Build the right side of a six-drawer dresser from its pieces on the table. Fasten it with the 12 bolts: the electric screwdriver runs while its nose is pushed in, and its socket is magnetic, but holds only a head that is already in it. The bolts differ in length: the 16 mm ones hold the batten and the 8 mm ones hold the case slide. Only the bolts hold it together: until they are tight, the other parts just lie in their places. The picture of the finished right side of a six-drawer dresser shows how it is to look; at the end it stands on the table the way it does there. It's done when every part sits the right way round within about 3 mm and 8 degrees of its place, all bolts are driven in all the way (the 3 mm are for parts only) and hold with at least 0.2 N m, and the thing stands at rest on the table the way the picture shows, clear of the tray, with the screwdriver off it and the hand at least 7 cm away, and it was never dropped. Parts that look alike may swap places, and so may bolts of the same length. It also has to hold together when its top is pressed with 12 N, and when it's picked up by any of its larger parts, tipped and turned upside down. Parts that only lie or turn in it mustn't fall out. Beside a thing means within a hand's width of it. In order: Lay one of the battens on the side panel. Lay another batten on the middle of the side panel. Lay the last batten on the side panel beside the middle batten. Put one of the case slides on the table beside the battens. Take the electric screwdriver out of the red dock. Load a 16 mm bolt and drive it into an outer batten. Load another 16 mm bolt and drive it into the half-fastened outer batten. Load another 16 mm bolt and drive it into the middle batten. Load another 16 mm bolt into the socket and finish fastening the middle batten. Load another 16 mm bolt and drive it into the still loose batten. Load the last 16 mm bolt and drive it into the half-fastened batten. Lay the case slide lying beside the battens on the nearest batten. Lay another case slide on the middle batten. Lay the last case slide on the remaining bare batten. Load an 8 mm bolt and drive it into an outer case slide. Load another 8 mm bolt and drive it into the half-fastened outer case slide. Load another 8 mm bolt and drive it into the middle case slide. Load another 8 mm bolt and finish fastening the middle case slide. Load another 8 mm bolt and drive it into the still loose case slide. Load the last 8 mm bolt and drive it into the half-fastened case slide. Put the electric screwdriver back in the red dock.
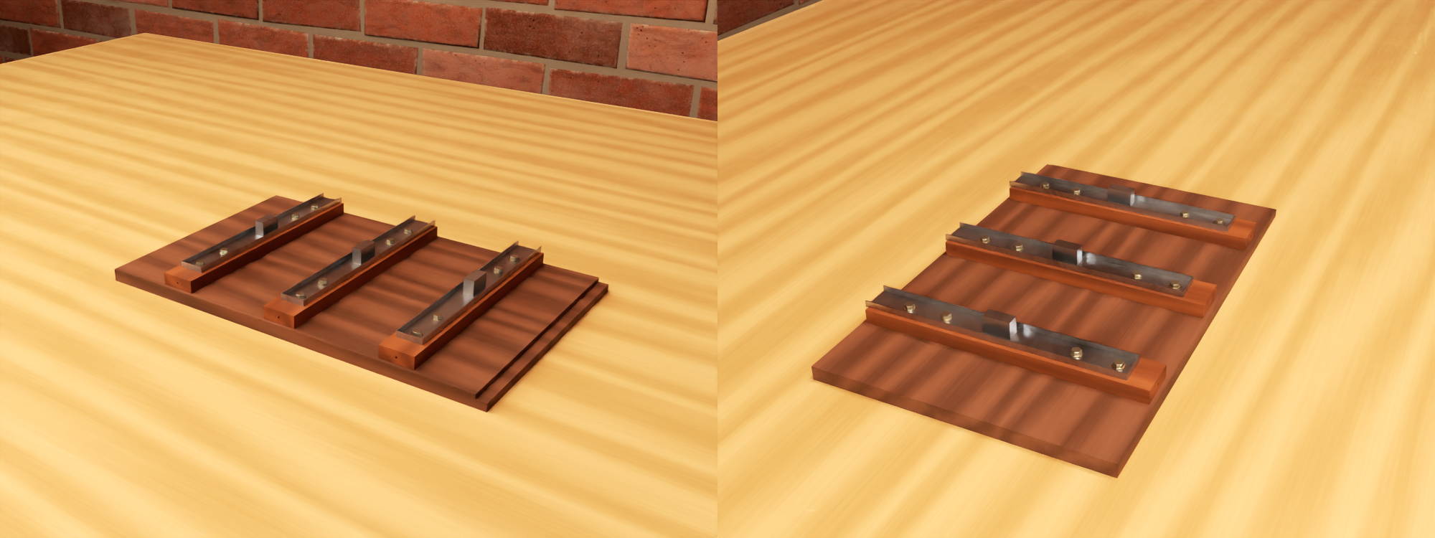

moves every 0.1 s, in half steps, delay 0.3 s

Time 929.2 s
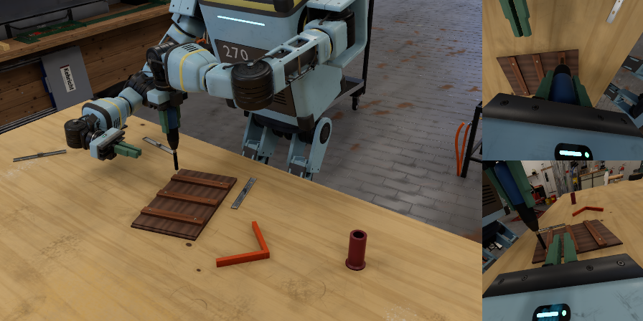C530 R423678574591513460460500408007e415662660 L447665585500600500563500578035e506612536

hold
hold
hold
hold
hold
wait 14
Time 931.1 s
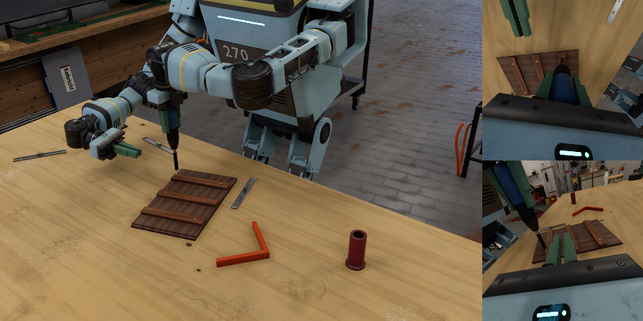C530 R423678574591513460460500408007e415662660 L447664585500600500563500578035e506612536

hold
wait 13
L502498500
L504500496
L506504494
L506506494
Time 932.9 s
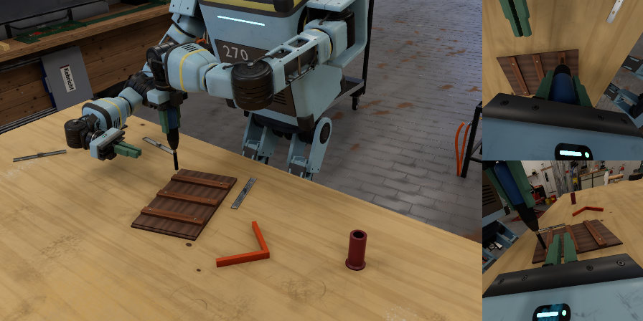C530 R423678574591513460460500408007e415662660 L447664585500600500563500578035e506612536

L506506496
L504504498
L502504500
hold
hold
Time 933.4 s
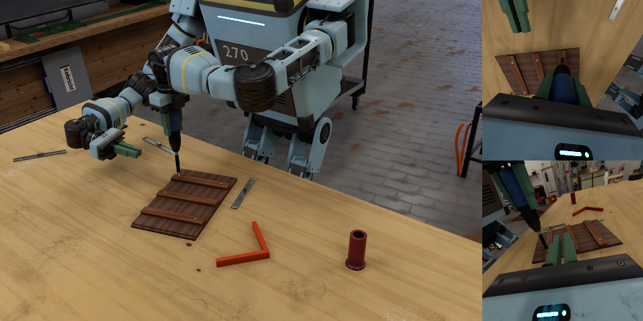C530 R423678574591513460460500408007e415662660 L448666584500600500563499578035e508613535

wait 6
L500498500
L498500500
L498502500
L500502500
L500502500
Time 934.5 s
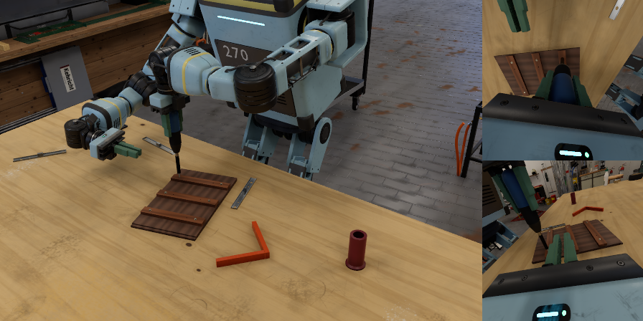C530 R423678574591513460460500408007e415662660 L448667584500600500563500578035e508613535

L500502500
hold
hold
hold
hold
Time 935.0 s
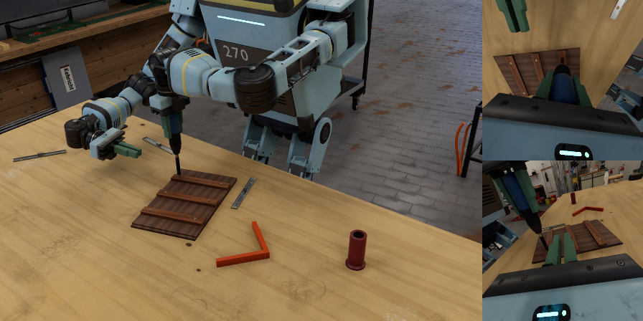C530 R423678574591513460460500408007e415662660 L448668584501600500563499578035e508614535

Le504518504
hold
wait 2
L500500500
L500504500
L500510500
